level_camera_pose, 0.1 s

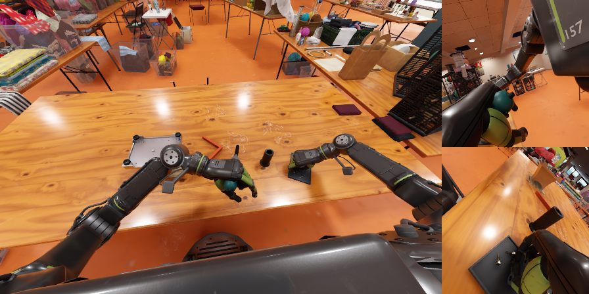R 349 616 340, -5 100 0, -100 -5 6, 0, tips 18 40 104, 19 55 105, 6 44 67, -10 41 60, -21 40 54. L 67 404 145, 58 72 -39, -79 61 -4, 20, tips 15 -22 125, 15 -71 125, 7 -43 74, -10 -37 71, -22 -33 68. Base. Head -8 52. Camera 611, 0 79 62, 100 0 0
R587654335495600500400495506000t500500500i500500500m500500500r500500500l500500500 L517601286558572461421561496020t500500500i500500500m500500500r500500500l500500500 B500500500 E500500

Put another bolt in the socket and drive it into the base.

R587655335495600500400495506000t500501501i500498501r500500501 L517601286557572462421561497019t500500499m500500498r499495489l500493483
